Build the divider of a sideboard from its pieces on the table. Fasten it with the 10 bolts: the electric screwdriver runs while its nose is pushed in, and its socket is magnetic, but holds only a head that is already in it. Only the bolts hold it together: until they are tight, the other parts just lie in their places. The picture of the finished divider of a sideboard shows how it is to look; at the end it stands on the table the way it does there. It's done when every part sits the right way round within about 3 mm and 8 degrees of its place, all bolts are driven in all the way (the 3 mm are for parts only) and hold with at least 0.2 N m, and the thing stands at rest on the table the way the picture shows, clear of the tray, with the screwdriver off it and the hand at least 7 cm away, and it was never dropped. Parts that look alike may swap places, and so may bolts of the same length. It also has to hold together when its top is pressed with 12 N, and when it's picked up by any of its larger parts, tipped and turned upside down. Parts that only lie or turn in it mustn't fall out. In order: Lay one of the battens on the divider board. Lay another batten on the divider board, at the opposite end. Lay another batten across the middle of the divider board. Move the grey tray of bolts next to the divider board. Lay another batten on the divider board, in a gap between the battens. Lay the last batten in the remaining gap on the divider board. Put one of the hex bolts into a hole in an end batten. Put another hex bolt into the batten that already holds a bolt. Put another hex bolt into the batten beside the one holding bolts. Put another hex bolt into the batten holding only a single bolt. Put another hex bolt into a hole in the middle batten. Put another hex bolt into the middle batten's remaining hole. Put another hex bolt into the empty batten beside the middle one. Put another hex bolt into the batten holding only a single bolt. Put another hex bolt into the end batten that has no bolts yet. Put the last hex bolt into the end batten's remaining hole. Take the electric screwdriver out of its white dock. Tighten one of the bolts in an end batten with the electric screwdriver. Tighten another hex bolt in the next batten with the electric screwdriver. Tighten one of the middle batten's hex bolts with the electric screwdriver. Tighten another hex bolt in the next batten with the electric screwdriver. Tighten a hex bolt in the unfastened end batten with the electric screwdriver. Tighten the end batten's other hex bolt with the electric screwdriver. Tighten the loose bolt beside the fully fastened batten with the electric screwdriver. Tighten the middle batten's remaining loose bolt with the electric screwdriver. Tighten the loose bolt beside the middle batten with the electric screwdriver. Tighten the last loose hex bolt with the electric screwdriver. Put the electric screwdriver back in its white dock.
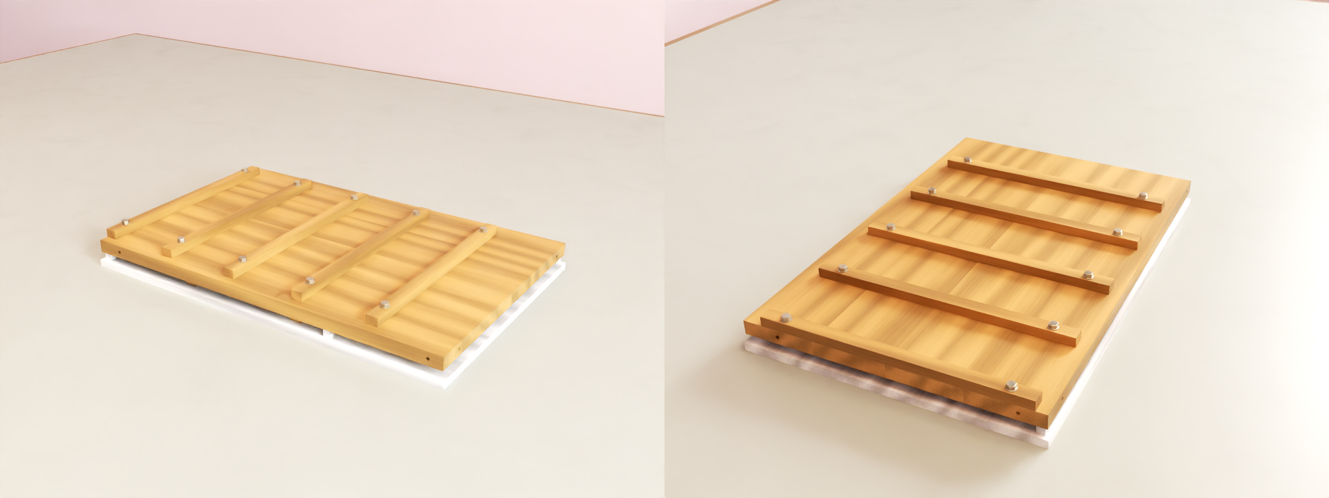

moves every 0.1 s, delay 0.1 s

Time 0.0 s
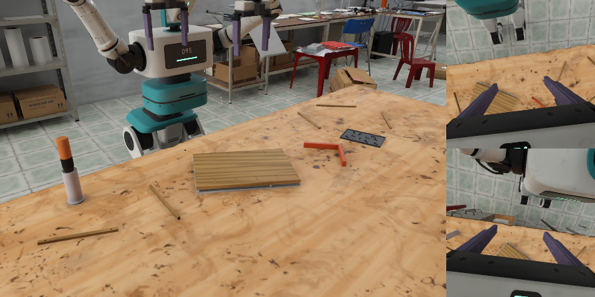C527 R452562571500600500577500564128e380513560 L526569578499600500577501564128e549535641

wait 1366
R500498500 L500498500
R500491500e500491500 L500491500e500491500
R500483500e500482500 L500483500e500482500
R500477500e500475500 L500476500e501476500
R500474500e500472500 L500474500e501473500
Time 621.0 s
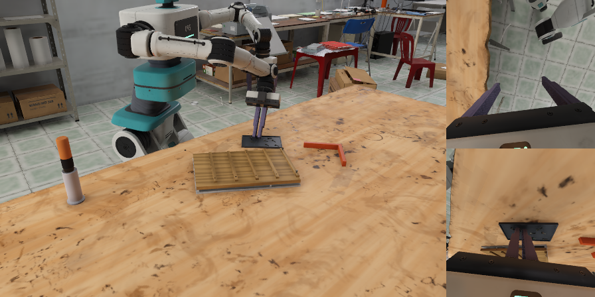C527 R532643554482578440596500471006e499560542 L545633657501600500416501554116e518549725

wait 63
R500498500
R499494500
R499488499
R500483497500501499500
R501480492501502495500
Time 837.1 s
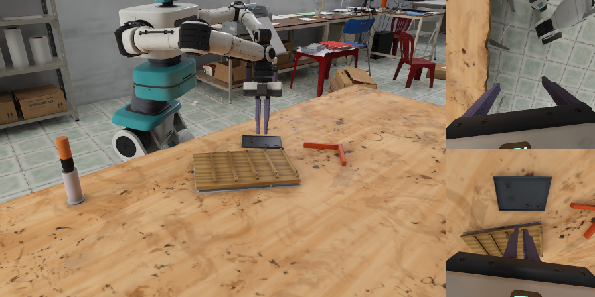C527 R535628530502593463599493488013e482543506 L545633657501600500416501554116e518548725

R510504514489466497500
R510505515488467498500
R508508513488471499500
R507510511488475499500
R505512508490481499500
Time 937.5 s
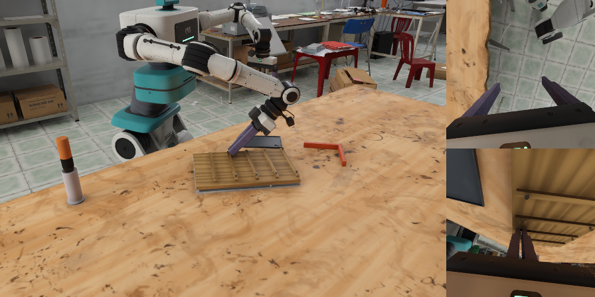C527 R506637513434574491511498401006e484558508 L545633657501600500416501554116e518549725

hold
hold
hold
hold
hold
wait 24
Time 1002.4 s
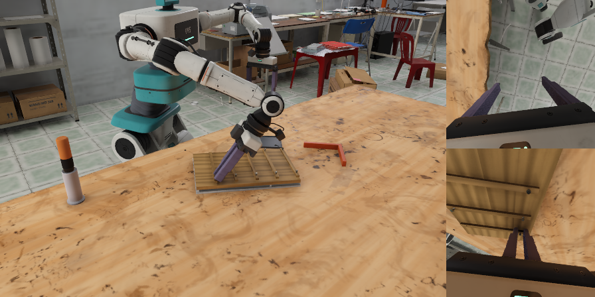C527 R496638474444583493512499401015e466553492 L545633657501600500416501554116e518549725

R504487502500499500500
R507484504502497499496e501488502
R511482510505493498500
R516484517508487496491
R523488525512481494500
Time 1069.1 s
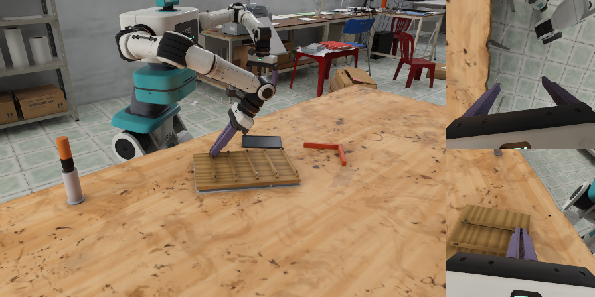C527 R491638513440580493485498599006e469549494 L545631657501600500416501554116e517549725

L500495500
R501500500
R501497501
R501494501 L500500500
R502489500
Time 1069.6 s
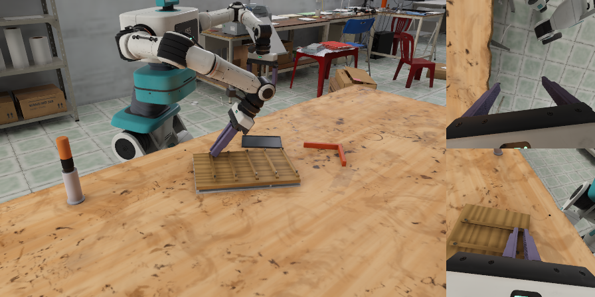C527 R492637513440580493485498599015e469549494 L545629657501600500416501554116e517549725

R503483500e500489501
R503477500
R503472500
R502471500
R502473501
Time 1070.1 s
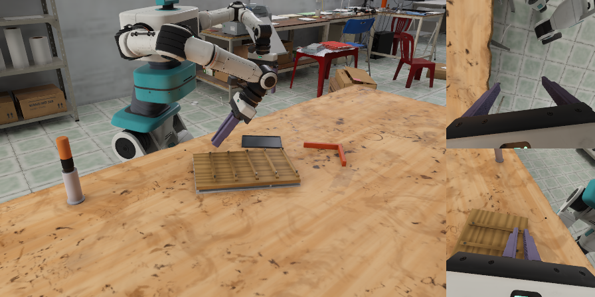C527 R493627513441580493485498599015e468543494 L545629657501600500416501554116e517548725

R501479500
R501486500
R500492500
hold
hold
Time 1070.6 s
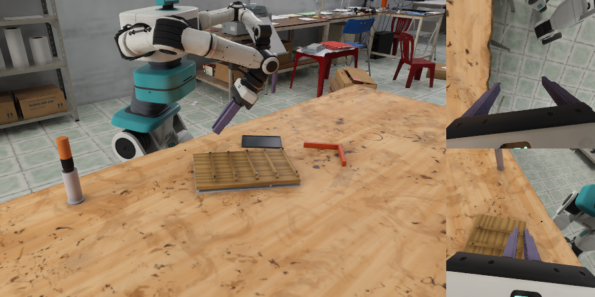C527 R494617513441580493485498599015e466539494 L545629657501600500416501554116e517548725

hold
hold
hold
hold
hold
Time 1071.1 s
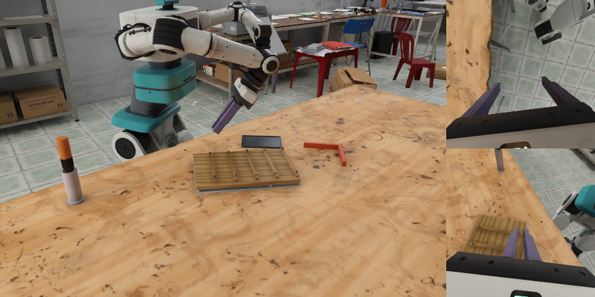C527 R494617513440580493485498599015e466539494 L545629657501600500416501554116e517548725

hold
hold
hold
hold
hold
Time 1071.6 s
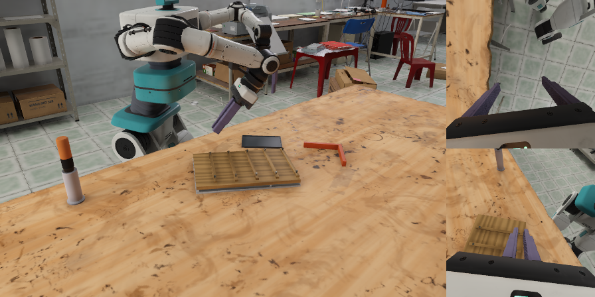C527 R494617513440580493485498599015e466539494 L545629657501600500416501554116e517548725

hold
hold
hold
hold
hold
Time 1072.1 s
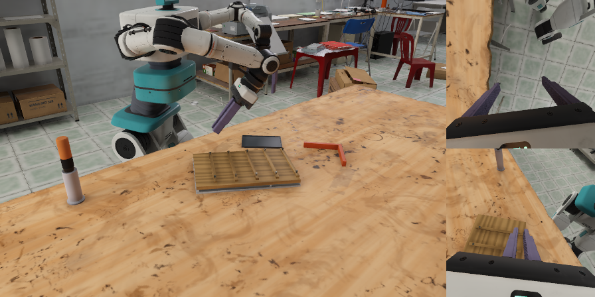C527 R494617513440580493485498599015e466539494 L545629657501600500416501554116e517548725

hold
R499500500 L500500499 B500500497
R497500498500501500500 L501500497500501500500 B500500491
R493500496500502500500 L502500493500502500500 B500500483
R490500494500503500500 L503500489500503500500 B500500476
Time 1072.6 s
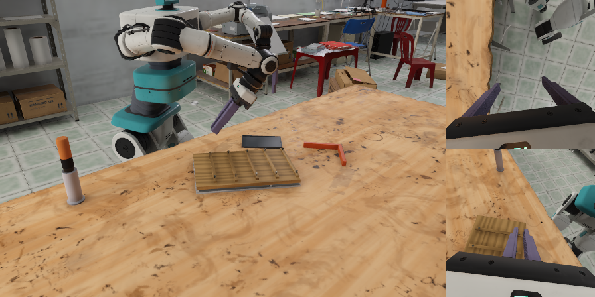C527 R492617512440580494487498599015e464539493 L545629655501600500417501556116e519548724

R488500494500503500500e488497495 L503500486500503500500 B500500468
R487500494500503500500 L503500486500503500500 B500500461
R487500494500503500500 L503499487500503500500 B500500455
R488500495500503500500 L502499487500503500500 B500500449
R488500496500503500500 L501500488500503500500 B500500442
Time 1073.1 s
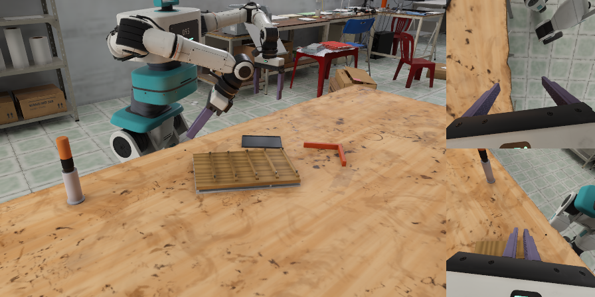C527 R471617502440580505506498600015e441539487 L550629633501600500428501570116e536548705

R488500497500503501500 L501500488500503500500 B500500437
R489500498500503501500 L500500489500503499500 B500500433
R490500499500502500500 L499500491500502499500 B500500429
R491500499500502500500 L499500492499502500500 B500500425
R492500500500502500500 L498500492499502500500 B500500421
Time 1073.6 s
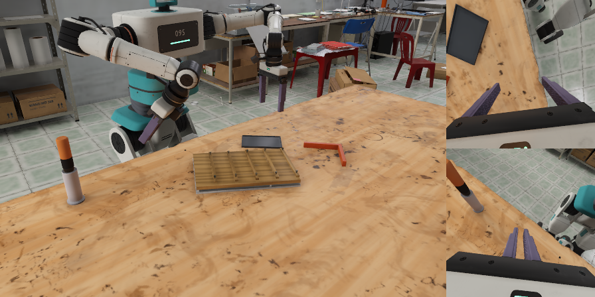C527 R436617496444580522534498594015e402539488 L550629598501600500452500588116e556547671

R493500501 L498500493500502500500 B500500419
R495499501500501500500 L498500494 B500500418
R497499500 L499500497 B500500418
R498500500 L499500498 B500500417
B500500418
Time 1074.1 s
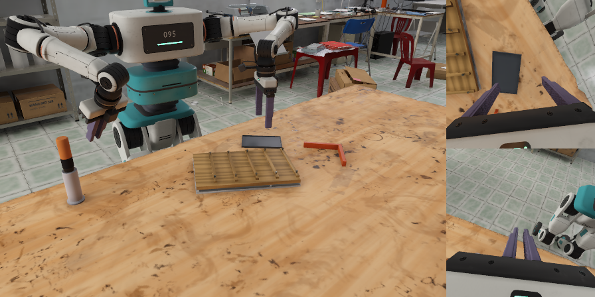C527 R396617501455580539564498577015e361540504 L537629560500600500483500599116e566547627

B500500419
R501500500 L501500502 B500500421
R503500499 L502500503 B500500424
R504499498 L503500503 B500500427
R505499497500499500500 L504500503500499500500e502497505 B500500431
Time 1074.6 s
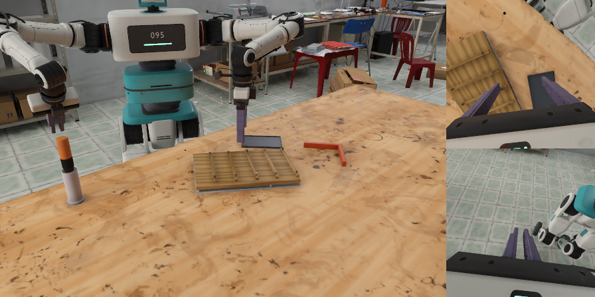C527 R365617515467580550582498557015e330540530 L517629533500600500511500599116e563547586

R505500496500498500500 L506500504500498500500 B500500436
R506500495500497500500 L507500505500498500500 B500500441
R507500493 L508500506500498500500 B500500447
R508500493500498501500 L508500506500497500500 B500500453
R508500492500497500500 L509500506500497500500 B500500460
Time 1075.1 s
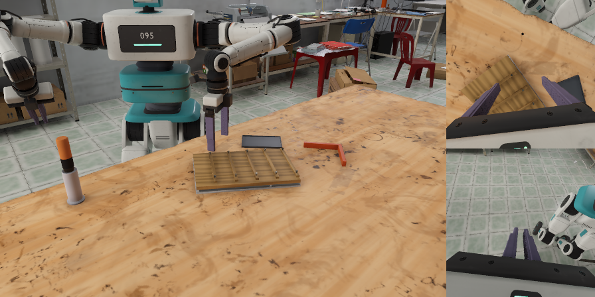C527 R343617533480580556593498536015e315540554 L495629516500600500534500594116e554546559

R508500491500497500500e510496489 L510500506500497500500 B500500466
R508500490500497500500 L511500506500497500500 B500500473
R509500490500497500500 L512500506500497500500 B500500481
R509500490500497500500 L513501507500497500500 B500500489
R510500489500496500500 L513500507500497500500
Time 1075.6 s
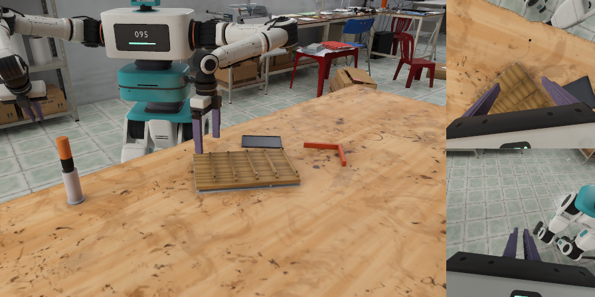C527 R338617539484580558595498530015e314539562 L488629512500600499540500592116e551547550

R509500490500497500500 L512500506500497500500
R506500492500498500500 L509500504500497500500
R503500496 L505500503
R501500498
hold
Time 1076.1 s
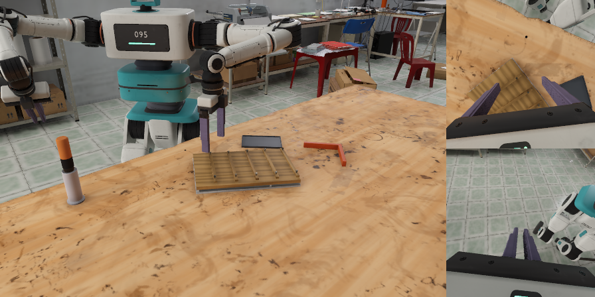C527 R342617535481580557594498534015e318539558 L493629514500600499536501593116e554548555

hold
hold
R500500500500499500500
hold
R500500500500500500500
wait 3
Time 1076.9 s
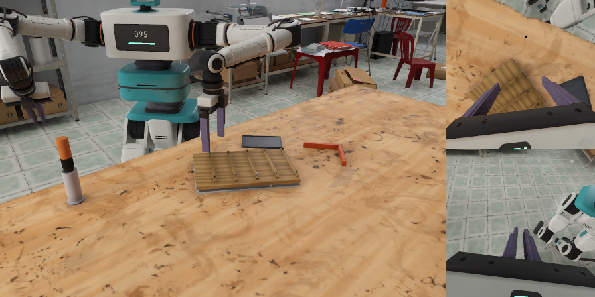C527 R342617535481580557594498534015e318539558 L493629514500600499536501593116e554548555

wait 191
L500500500500500500492
L497498499499502500500
L492495497499504500483
L484491493498507501500
L477488489497510501491
L470483485495514501500
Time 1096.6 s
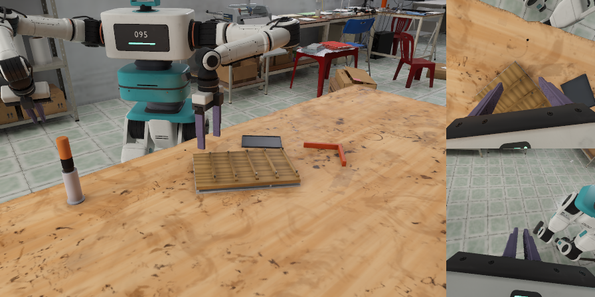C527 R342617535481580557594498534015e318539558 L489627513500600498542502591099e553547552

L463479482494517501492
L459478480493519501500
L458479479493520500491e472485477
L458480479493520500500
L458480479492520500492
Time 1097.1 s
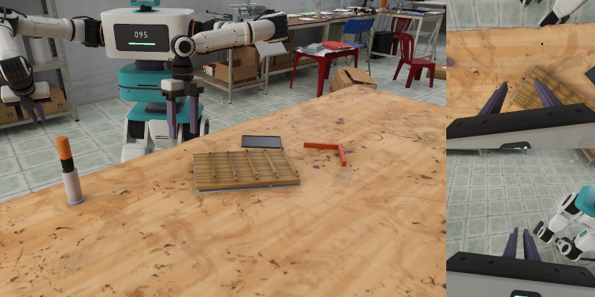C527 R342617535481580557594498534015e318539558 L468616501496599486571512569073e540541540

L458480480492520499500
L458479480492520499497
L457480480492519499500e468487486
L457481479491519498500
L458481480491519497500
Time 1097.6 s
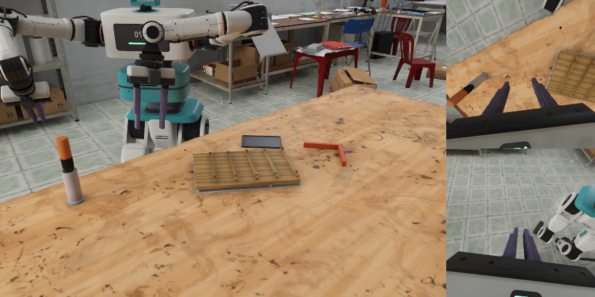C527 R342617535481580557594498534015e318539558 L444604490491596474591518536062e523535530

L458481481491519497500
L458481481491519497500
L459483481491519496500
L459484481491518495500
L459485481490518495500
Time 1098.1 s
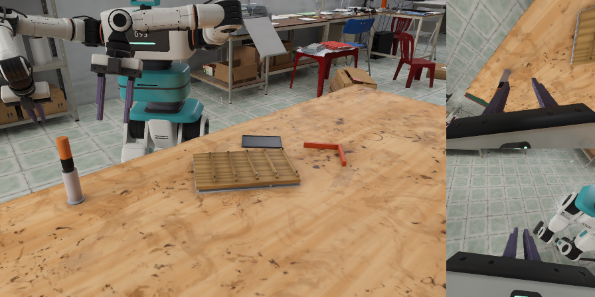C527 R342617535481580557594498534015e318539558 L422595479488592463599513499062e504530525

L461489481490517496500
L465494481492515496500
L471502481494511496500
L477509483495508497500
L485516484496505499500
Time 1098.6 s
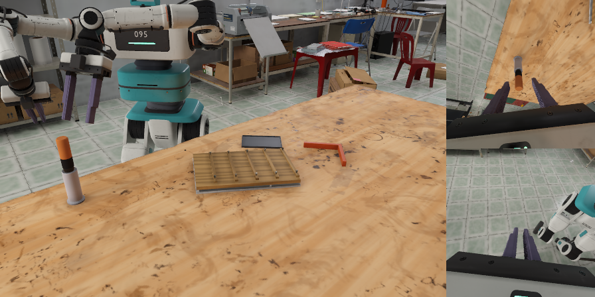C527 R342617535481580557594498534015e318539558 L404591469485588455596503472062e485531523

L491521484
L494522486499501501500
L496519489
L497513493
L498508496
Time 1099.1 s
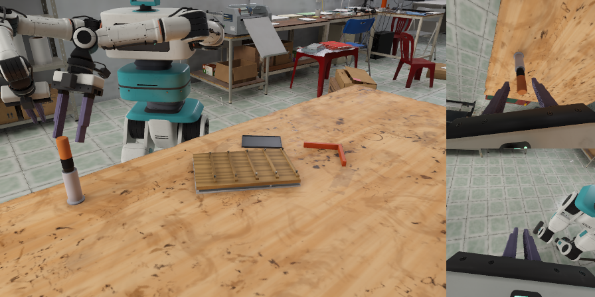C527 R342617535481580557594498534015e318539558 L398602461483587453594501467062e479538522

L499503498
L500501499
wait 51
L500500500500500500494
L500503498
L499506496500500500488
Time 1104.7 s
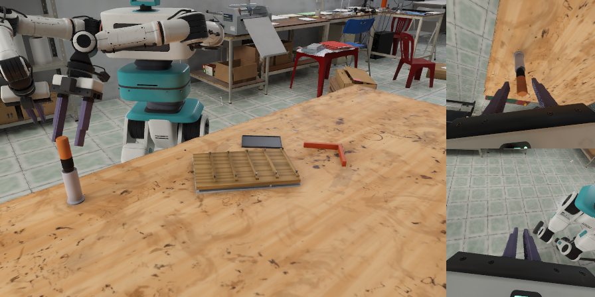C527 R342617535481580557594498534015e318539558 L398603460483587453594501467062e478539522

L498512493
L497517491500500499495
L497519490
L497519491500500500497
L497516492
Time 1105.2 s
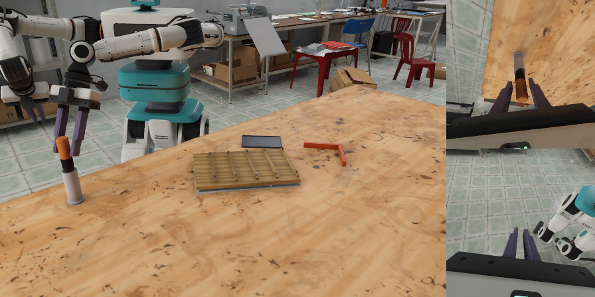C527 R342617535481580557594498534015e318539558 L397609457484587453594500467045e475544521

L497513492
L498508494
L499505497
L499502498
hold
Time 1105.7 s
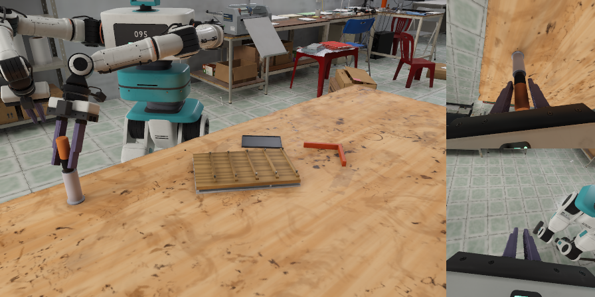C527 R342617535481580557594498534015e318539558 L396616453483587453595501467042e471548522

L500500500
L501500500500500500460
L501500500500500500460
L500500500500500500460
L500500500500500500470
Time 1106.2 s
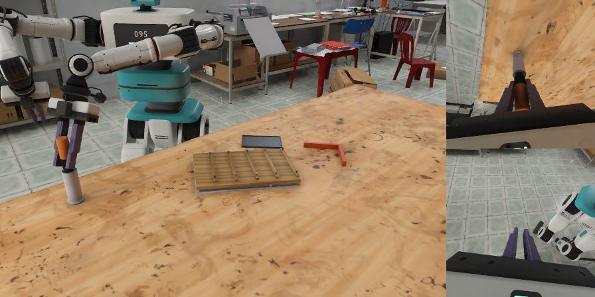C527 R342617535481580557594498534015e318539558 L396617453483587453594501467030e471549522

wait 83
L500499500
L500498500
L500495500
L500490500
R502500500500501500500 L500484500
R507500498499503500500 L500477500
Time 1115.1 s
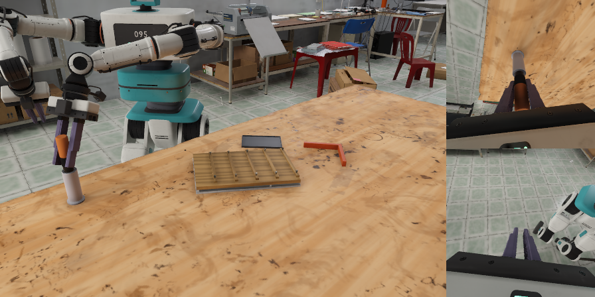C527 R342617535481580557594498534015e318539558 L396615453483587453594501467030e471548522

R515500496498506500500 L500471500
R523501494497509500500 L500467499
R532501491495512499500 L500465500
R540500487494516499500 L500463500
R547499486494519499503e512497490 L500464501500499500500
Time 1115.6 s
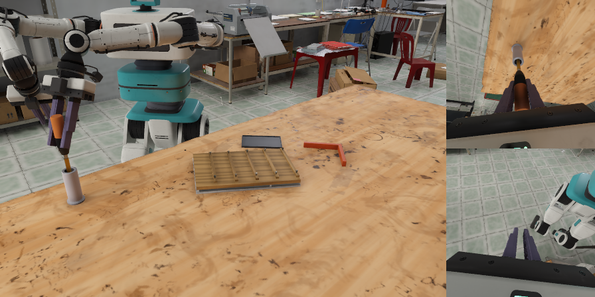C527 R352617532489583555598499521015e320539556 L396600452483587454594501467030e471540523

R550500486495520499500 L501469501500497501500
R551500486495520498500 L503475502502494504500
R552501486496520497495e513499492 L508483502504489507500
R552501485496521497500 L515490502506483510500e516493499
R552501484497521497500 L521497504508477514500
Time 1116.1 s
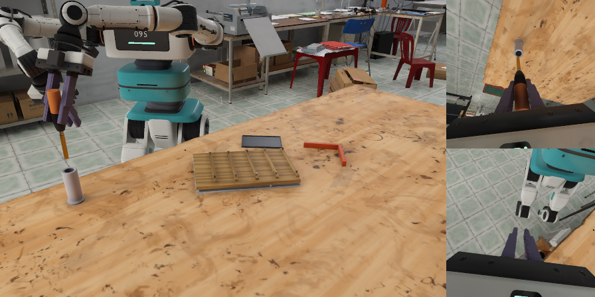C527 R376617525508587548599497489018e327538550 L397585453483587454596505474030e472534524

R552501484498521497504 L524499505510472517500
R551502484498521496500 L525502506512469518500
R550502484498521496500 L526502506513467518500
R551502484499521495500e515503492 L526502507513466517500
R552502484501521495500 L525502506514466517500
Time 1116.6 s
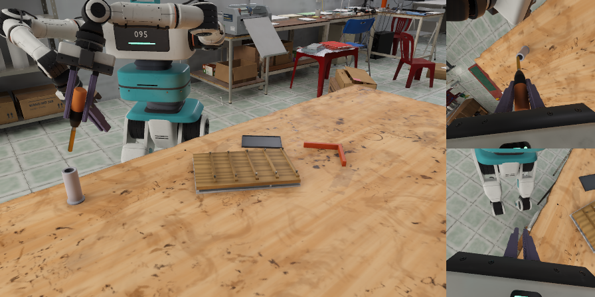C527 R407618516531588536585491448012e336540545 L410584456478589461588536532030e488533523

R551502483501521494500 L525502505514466517500
R551503483501520494500 L526503505515466516500
R551503484502520494500e519504491 L525503506515466515500e526501503
R551503485503520493500 L525503506515466514500
R549502484503520492500 L527503506515466514500
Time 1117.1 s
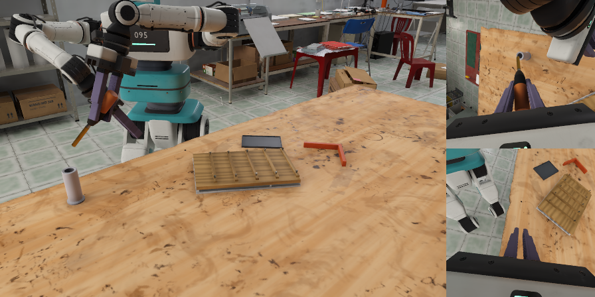C527 R435619508551583523558487420012e346543540 L424586459473591468535540585030e503535523

R539502487503516494500 L522503505513472511500
R520501493501508497500 L511501503507486505500
L502500501502497501500
R499500500
hold
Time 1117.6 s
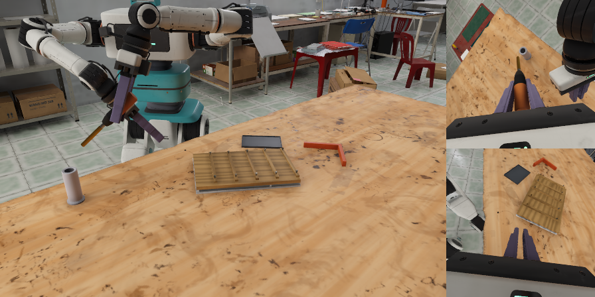C527 R451620503561578514538486409012e353545538 L433588462470591473495527596030e512536525

R500500500
hold
hold
hold
R512501496501504498500 L506500502504492503500
R533502490503512495500 L517502504510478508500
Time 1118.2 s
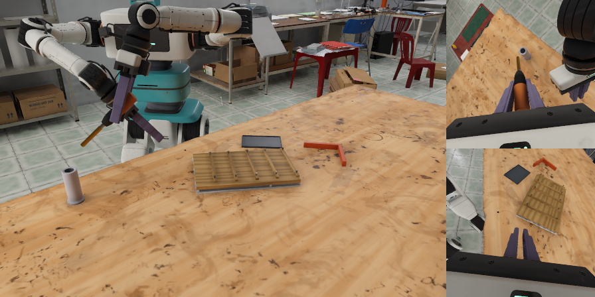C527 R452620503562577513537486408012e353546538 L433588462470591473494526596030e511536525

R548503485505517492500e526509494 L525504505515468511500
R552503483506518491500 L527505506517466512500
R549505484506518491500 L526504506518466511500
R546506486506517491500 L526504506518466510500
R539507488505514492500 L526504505518466509500
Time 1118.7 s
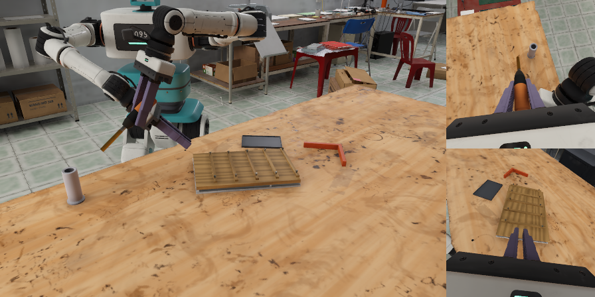C527 R477622495574567501507493400012e366552535 L446590465465592481437492578030e522539529

R531510490504511493500 L526504506519466508500e516500509
R521514493503507495500 L526504506520466507500
R511516496501504497500 L526504506519465507500
R504516498 L527506506519466506500
R501516501 L527507506520466506500
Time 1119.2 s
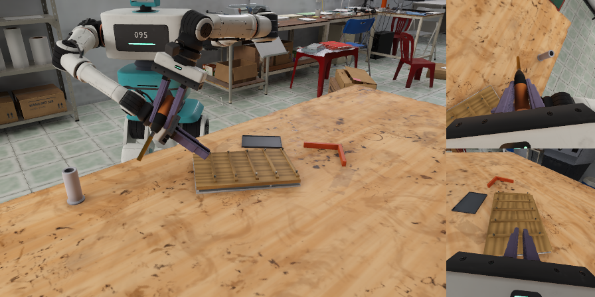C527 R489629491580560493492500400012e376562536 L460593468461591489409462516030e532540534

R500512501 L526507505521466505500
R500508500500501500500 L526507505521466504500
R500504500 L526507506521466503500
L526506507521467503500
R500500500 L526506507522467502500e509499507
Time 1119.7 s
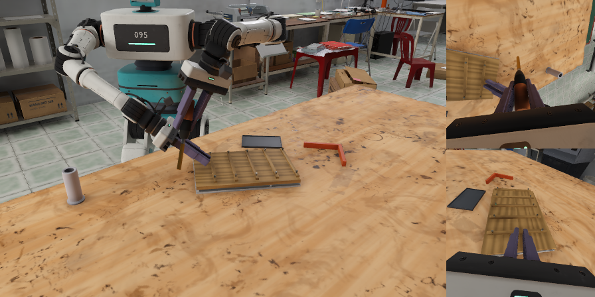C527 R489634492580560493491500400012e377566536 L473596471457590497422461450030e539543538

L526506506522467501500
L524505505520469500500
L522507505518473500500
L518509504515478500500
L514511503511484500500
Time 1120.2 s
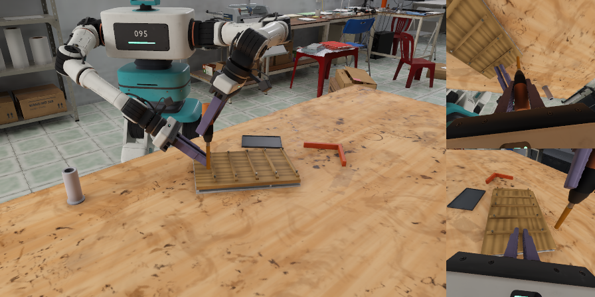C527 R489634492580560493491500400012e377566536 L486600474453588506468489406030e543543542

L510510501507490500500
L505508501
L501506500501499500500
L500504500
L500502500
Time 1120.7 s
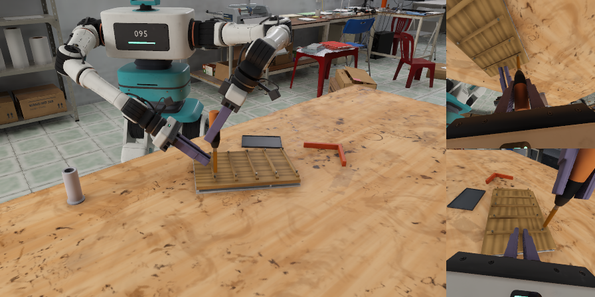C527 R489634492580560493491500400012e377566536 L490606475451587508484500401030e544545542

hold
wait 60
R500501500
R500503500
R500505501
R500507501500499500500
